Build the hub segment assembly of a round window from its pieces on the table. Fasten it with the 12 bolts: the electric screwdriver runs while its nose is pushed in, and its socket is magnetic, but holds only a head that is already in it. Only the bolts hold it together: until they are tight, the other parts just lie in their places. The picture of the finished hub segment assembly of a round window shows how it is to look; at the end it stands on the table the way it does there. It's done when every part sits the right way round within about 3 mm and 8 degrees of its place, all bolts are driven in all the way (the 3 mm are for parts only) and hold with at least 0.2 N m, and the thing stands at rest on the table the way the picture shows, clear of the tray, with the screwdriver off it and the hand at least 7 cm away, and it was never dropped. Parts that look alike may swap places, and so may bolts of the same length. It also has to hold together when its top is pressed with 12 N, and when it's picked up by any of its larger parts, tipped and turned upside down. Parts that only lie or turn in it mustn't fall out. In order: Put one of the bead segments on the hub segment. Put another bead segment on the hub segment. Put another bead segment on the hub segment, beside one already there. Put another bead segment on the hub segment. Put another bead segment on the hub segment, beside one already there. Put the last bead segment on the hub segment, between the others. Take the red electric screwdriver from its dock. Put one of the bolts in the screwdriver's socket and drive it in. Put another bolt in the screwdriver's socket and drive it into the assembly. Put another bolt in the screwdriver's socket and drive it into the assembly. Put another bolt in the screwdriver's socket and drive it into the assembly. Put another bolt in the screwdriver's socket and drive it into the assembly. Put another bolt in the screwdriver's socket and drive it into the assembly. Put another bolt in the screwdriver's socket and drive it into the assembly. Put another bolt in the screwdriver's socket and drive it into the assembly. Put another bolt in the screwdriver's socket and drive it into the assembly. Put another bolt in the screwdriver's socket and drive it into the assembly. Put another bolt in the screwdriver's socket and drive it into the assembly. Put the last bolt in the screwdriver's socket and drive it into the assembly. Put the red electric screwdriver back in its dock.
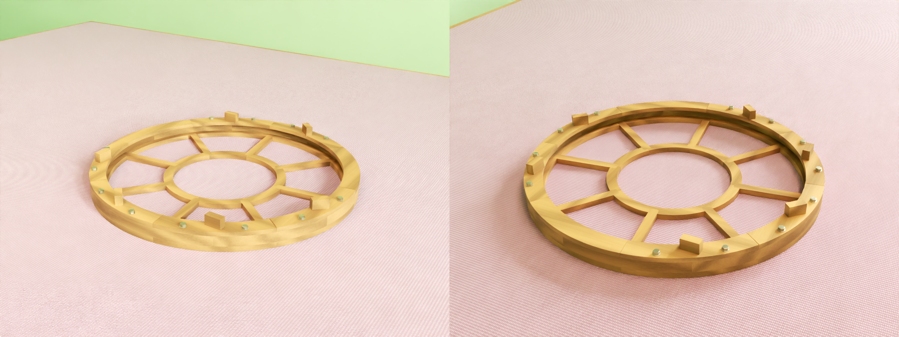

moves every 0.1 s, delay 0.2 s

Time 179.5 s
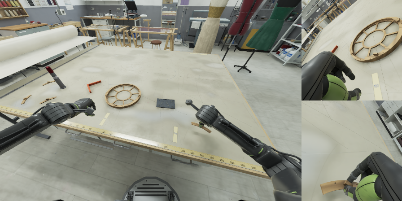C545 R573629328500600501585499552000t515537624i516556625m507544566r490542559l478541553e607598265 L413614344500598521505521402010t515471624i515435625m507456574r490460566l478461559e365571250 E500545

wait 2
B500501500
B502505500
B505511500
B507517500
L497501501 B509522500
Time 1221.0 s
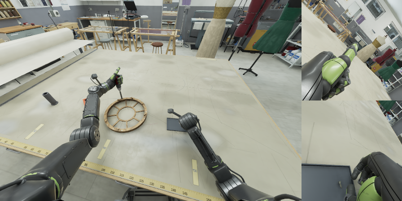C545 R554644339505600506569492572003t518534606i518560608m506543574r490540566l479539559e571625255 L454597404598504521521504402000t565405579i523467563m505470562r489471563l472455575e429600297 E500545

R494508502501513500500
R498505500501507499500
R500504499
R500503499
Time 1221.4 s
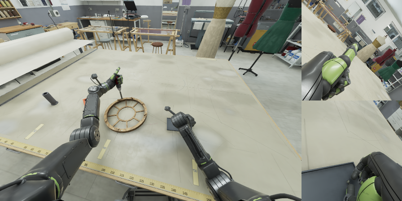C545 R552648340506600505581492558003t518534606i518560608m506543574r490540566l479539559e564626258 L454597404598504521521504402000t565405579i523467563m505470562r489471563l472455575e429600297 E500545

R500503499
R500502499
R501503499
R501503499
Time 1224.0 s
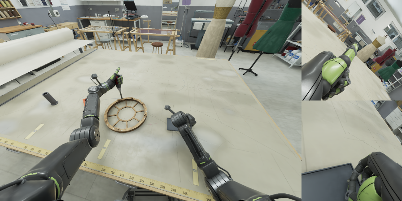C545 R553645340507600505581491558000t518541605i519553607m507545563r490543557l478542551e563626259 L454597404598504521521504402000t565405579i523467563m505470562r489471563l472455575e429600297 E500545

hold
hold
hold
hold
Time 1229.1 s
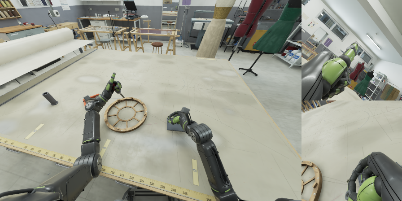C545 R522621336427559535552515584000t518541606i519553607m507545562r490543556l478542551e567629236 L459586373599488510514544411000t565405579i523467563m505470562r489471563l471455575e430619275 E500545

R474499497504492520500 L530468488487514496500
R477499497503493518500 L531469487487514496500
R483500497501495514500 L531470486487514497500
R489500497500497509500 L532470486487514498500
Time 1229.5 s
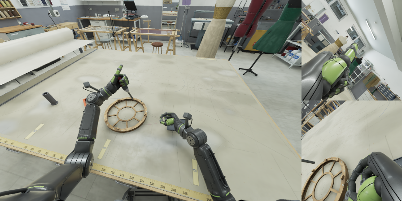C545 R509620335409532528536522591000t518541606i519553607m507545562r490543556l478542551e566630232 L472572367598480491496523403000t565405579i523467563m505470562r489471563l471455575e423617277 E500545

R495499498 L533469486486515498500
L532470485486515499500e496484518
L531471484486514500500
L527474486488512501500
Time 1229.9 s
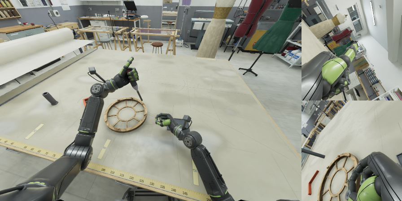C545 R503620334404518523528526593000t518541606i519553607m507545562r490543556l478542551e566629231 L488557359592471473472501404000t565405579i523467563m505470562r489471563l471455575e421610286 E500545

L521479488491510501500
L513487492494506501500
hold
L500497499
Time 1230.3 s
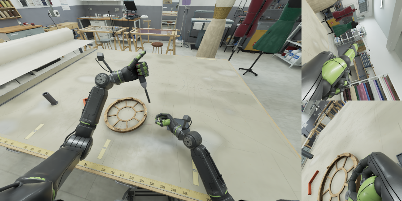C545 R503620334404518523528526593000t518541606i519553607m507545562r490543556l478542551e566629231 L498548354587466463457486411000t565405579i523467563m505470562r489471563l471455575e422605291 E500545

hold
hold
hold
hold
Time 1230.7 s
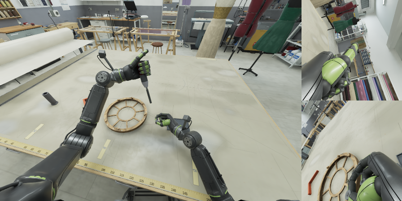C545 R503620334405518523528526593000t518541606i519553607m507545562r490543556l478542551e566629231 L499547353586466463456484412000t565405579i523467563m505470562r489471563l471455575e422604292 E500545

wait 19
Ri501495497
hold
hold
hold
hold
hold
hold
hold
hold
hold
hold
hold
hold
hold
hold
hold
hold
hold
R499497500500498501500
R496489503499492504500
R495482507497486506500
R496480508495484506500
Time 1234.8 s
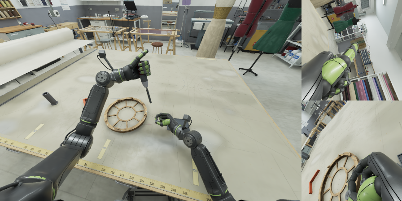C545 R502619334404517521524527593000t518541606i519553607m507545562r490543556l478542551e567629232 L499547353586466463456484412000t565405579i523467563m505470562r489471563l471455575e422604292 E500545

R496479509495485507500
R495479509495485506500
R494479509494484505500
R493479510494484505500
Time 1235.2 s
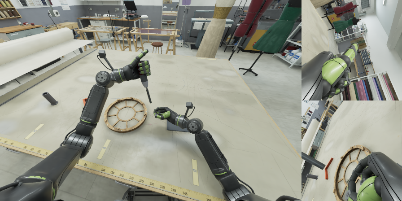C545 R500609338400506494496535593000t518541606i519553607m507545562r490543556l478542551e577624251 L499547353586466463456484412000t565405579i523467563m505470562r489471563l471455575e422604291 E500545

R494482508494487505500
R497489504497493503500
hold
hold
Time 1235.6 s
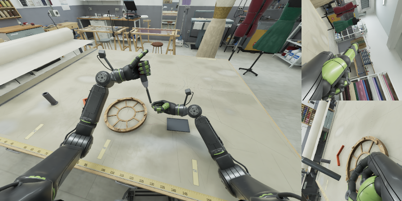C545 R498602341403499476478541588000t518541606i519553607m507545562r490543556l478542551e577620263 L499547353586466463456484412000t565405579i523467563m505470562r489471563l471455575e422604291 E500545

R500499498500500500500
R500499499
hold
hold
hold
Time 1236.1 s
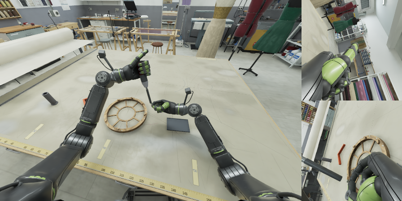C545 R498602341403498475477541588000t518541606i519553607m507545562r490543556l478542551e577620264 L499547353586466463456484412000t565405579i523467563m505470562r489471563l471455575e422604291 E500545

hold
hold
hold
Rt501507496
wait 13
R499497499
R498495498
R498494498
R498493499
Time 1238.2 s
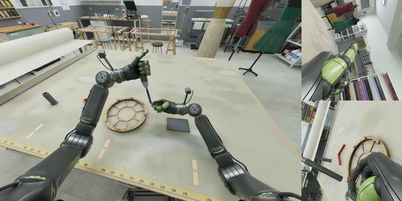C545 R498602341403498475477541588000t518541606i519553607m507545562r490543556l478542551e576620264 L499547353586466463456484412000t565405579i523467563m505470562r489471563l471455575e422604291 E500545

R499494500
R499495500
R499496499
R500497498
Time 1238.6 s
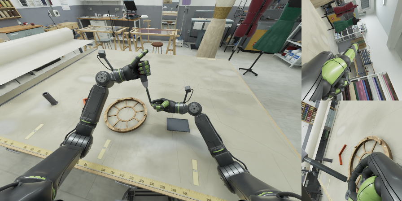C545 R497599341403498475477541588000t518541606i519553607m507545562r490543556l478542551e576619265 L499547353586466463456484412000t565405579i523467563m505470562r489471563l471455575e422604291 E500545

hold
R501498500
R500499501
R498500500
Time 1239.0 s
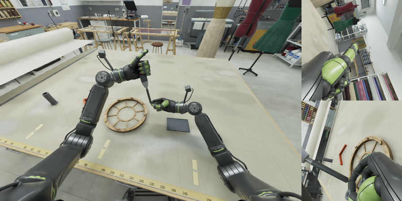C545 R497599341403498475477542588000t518541606i519553607m507545562r490543556l478542551e577619266 L499547353586466463456484412000t565405579i523467563m505470562r489471563l471455575e422604291 E500545

hold
R499499498
R500498498
hold
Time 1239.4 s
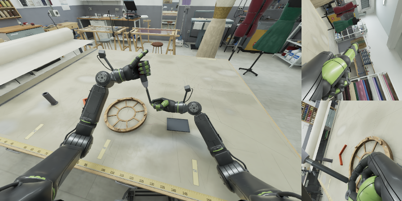C545 R497599341403498475477541588000t518541606i519553607m507545562r490543556l478542551e576619266 L499547353586466463456484412000t565405579i523467563m505470562r489471563l471455575e422604291 E500545

R500498499
R500497500
hold
hold
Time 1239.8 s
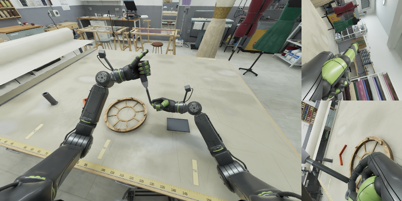C545 R497599341403498475477541588000t518541606i519553607m507545562r490543556l478542551e576619266 L499547353586466463456484412000t565405579i523467563m505470562r489471563l471455575e422604291 E500545

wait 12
R500499499t501505497i501496498
Rt500502499i500499499
Rt500499500i500501500
Rt500496500i499503500
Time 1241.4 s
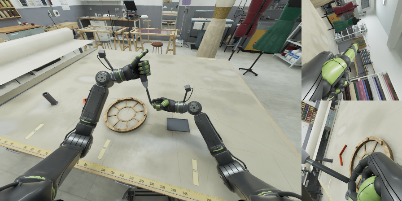C545 R497598341403498475477541588000t518541606i519553607m507545562r490543556l478542551e576619266 L499547353586466463456484412000t565405579i523467563m505470562r489471563l471455575e422604291 E500545

Rt500494500i499505500
Rt500492501i499507500m500499505r500499502l500499501
Rt500495500m500499506r500498506l501498505
Rm500501507r500499505l500499504
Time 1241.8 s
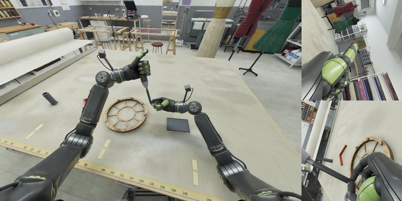C545 R497598341403498475477541588000t518537606i519557607m507545562r490543556l478542551e576619266 L499547353586466463456484412000t565405579i523467563m505470562r489471563l471455575e422604291 E500545

R501500499t500500501m500500506r500499503l500499503
R508502500t500500501m500500505r500500502l500500502
R515504501m500499504r500500502
R518506501r500500502l500500502
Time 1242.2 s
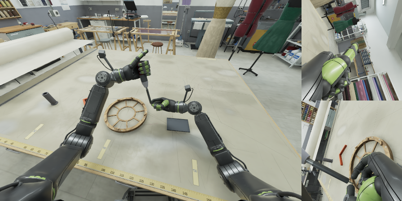C545 R498599342403498475477541588004t518533607i518561607m507544572r490541562l478540556e577619266 L499547353586466463456484412000t565405579i523467563m505470562r489471563l471455575e422604291 E500545

R517506501r500500502l500500502
R510503500r500500502
hold
Rr500499502l501499501
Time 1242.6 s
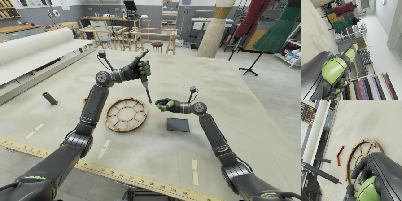C545 R504601342403498475477541588004t518533607i518561607m507543574r490541564l478540558e579619264 L499547353586466463456484412000t565405579i523467563m505470562r489471563l471455575e421604291 E500545

Rr500499501
hold
hold
hold
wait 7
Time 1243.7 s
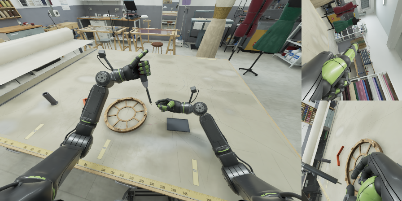C545 R505602342403498475477541588004t518533607i518561607m507543574r490540566l479539559e580619264 L499547353586466463456484412000t565405579i523467563m505470562r489471563l471455575e422604291 E500545

hold
hold
hold
hold
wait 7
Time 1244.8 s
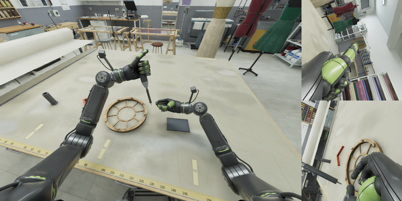C545 R505602342403498475477541588004t518533607i518561607m507543574r490540566l479539559e580619264 L499547353586466463456484412000t565405579i523467563m505470562r489471563l471455575e422604291 E500545

hold
hold
hold
hold
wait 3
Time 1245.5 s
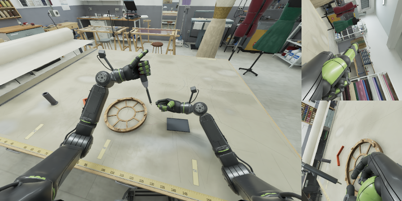C545 R505602342403498475477541588004t518533607i518561607m507543574r490540566l479539559e580619264 L499547353586466463456484412000t565405579i523467563m505470562r489471563l471455575e422604291 E500545

hold
hold
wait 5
R507498499503500496500 L494500502501499501500
R518497499506501490500 L485502507503497502500
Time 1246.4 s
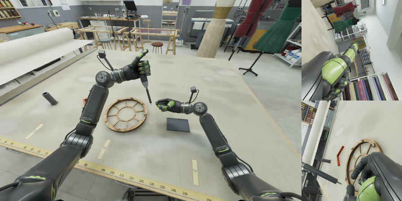C545 R505602342403498475477541588004t518533607i518561607m507543574r490540566l479539559e580619264 L499547353586466463456484412000t565405579i523467563m505470562r489471563l471455575e422604291 E500545

R531495498510502484500 L474505514504494504500
R542495497514503478500 L466508520506492505500
R546495497516503475500 L463509523507491506500
R547494496515503474500 L463510523506490506500
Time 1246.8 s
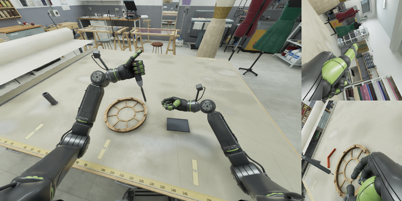C545 R515601342404519479486534593004t518533607i518561607m507543574r490540566l479539559e587615264 L491549358590471467462486408000t565405579i523467563m505470562r489471563l471455575e419603291 E500545

R547494496514503473500 L463510524506490506500
R548495495513503472500 L462511524506490507500
R546496496512502473500 L462511523505490507500
R545496496512502472500 L463513522505490507500
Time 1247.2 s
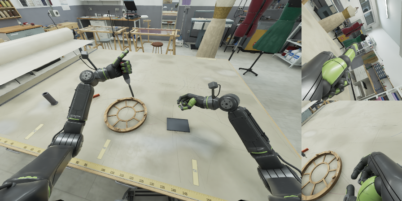C545 R537600341420560492502515599004t518533607i518561607m507543574r490540566l479539559e603604260 L474555370596482479477493403000t565405579i523467563m505470562r489471563l471455575e413601291 E500545

R545496497511503471500 L466516521505491507500
R544497497510504471500 L470518519504492506500
R540502497508503473500 L475518515503493505500
R536507498507502476500 L479518513502494505500
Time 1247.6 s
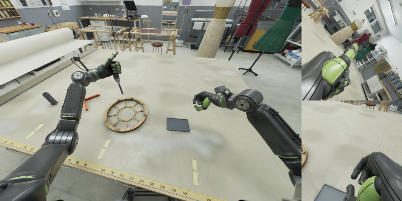C545 R558600340453588508509496600004t518533607i518561607m507543574r490540566l479539559e615592254 L459563381599492491491499400000t565405579i523467563m505470562r489471563l471455575e409598291 E500545

R529513499505502480500 L482519511502495504500
R523519498504502484500 L484520510502496504500
R519522498504501487500 L485521510501496504500
R518523497504501487500 L485521510501495504500
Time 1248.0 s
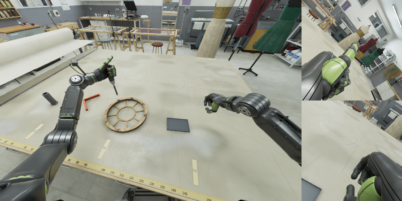C545 R574605340486598517509484598004t518533607i518561607m507543574r490540566l479539559e621585248 L450572388600498499499502400000t565405579i523467563m505470562r489471563l471455575e408597291 E500545

R512516497503501491500 L487522508501496503500
R504506498 L489522506501497503500
L493522503501498502500
L498522500
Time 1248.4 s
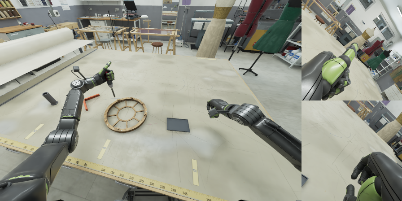C545 R581613339501598522507478597004t518533607i518561607m507543574r490540566l479539559e622584243 L444583392600502505505504400000t565405579i523467563m505470562r489471563l471455575e409597292 E500545

L501515499
L501505499
hold
hold
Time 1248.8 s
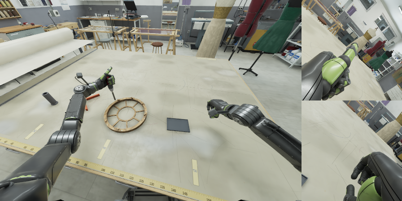C545 R581613339501598522507478597004t518533607i518561607m507543574r490540566l479539559e622584243 L443591393600503507506505400000t565405579i523467563m505470562r489471563l471455575e411598292 E500545

hold
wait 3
L499498498500500501500
hold
hold
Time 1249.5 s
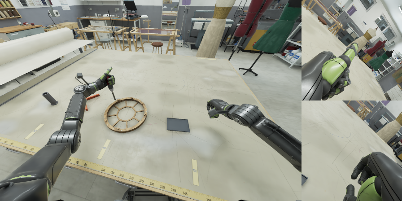C545 R581613339501598522507478597004t518533607i518561607m507543574r490540566l479539559e622584243 L443591393600503507506505400000t565405579i523467563m505470562r489471563l471455575e411598292 E500545

L500498499
hold
hold
hold
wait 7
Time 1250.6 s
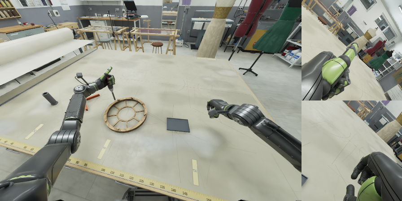C545 R581613339501598522507478597004t518533607i518561607m507543574r490540566l479539559e622584243 L443591393600503507506505400000t565405579i523467563m505470562r489471563l471455575e411598292 E500545

hold
hold
hold
hold
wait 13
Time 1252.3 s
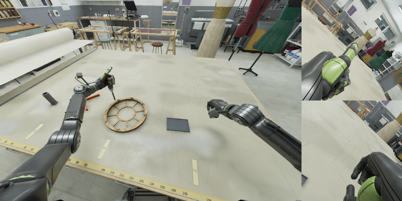C545 R581613339501598522507478597004t518533607i518561607m507543574r490540566l479539559e622584243 L443591393600503507506505400000t565405579i523467563m505470562r489471563l471455575e411598292 E500545

hold
L498501499
L496503499
L497502499
L499500500
L499500500
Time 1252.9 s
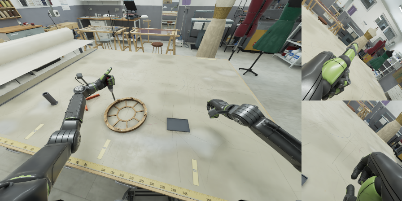C545 R581613339501598522507478597004t518533607i518561607m507543574r490540566l479539559e622584243 L442592393600503506506505400000t565405579i523467563m505470562r489471563l471455575e411598292 E500545

L499500499
L499500499
L499501500
hold
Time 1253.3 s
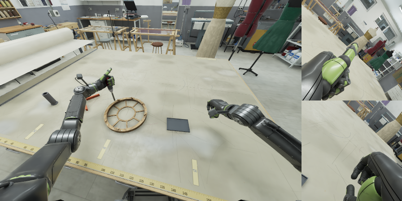C545 R581613339501598522507478597004t518533607i518561607m507543574r490540566l479539559e622584243 L442593394600503506506505400000t565405579i523467563m505470562r489471563l471455575e411598293 E500545

L500500498
L500500498
L500500498
L500499498
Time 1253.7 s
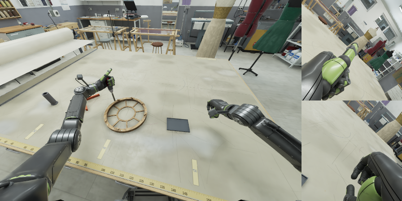C545 R581613339501598522507478597004t518533607i518561607m507543574r490540566l479539559e622584243 L442594394600503507506504400000t565405579i523467563m505470562r489471563l471455575e412598293 E500545

hold
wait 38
L500499499
L500501499
L499503499
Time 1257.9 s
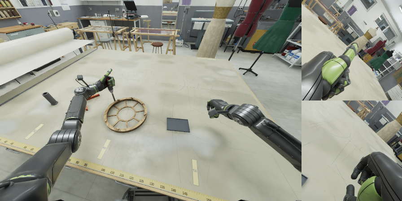C545 R581613339501598522507478597004t518533607i518561607m507543574r490540566l479539559e622584243 L442595394600503506506505400000t565405579i523467563m505470562r489471563l471455575e412598293 E500545

L499504499
L500505499500500501500
L500505499
L499506499
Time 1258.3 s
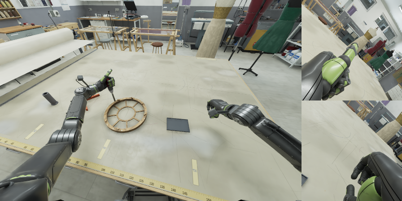C545 R581613340501598522507478597004t518533607i518561607m507543574r490540566l479539559e622585243 L442595394600503507506505400000t565405579i523467563m505470562r489471563l472455575e412598293 E500545

hold
L499505499
L499506499
hold
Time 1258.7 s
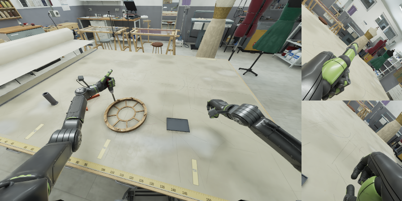C545 R581614340501598522507478597004t518533607i518561607m507543574r490540566l479539559e621585243 L442596394600504507506505400000t565405579i523467563m505470562r489471563l472455575e412598294 E500545

hold
L498506498
hold
hold
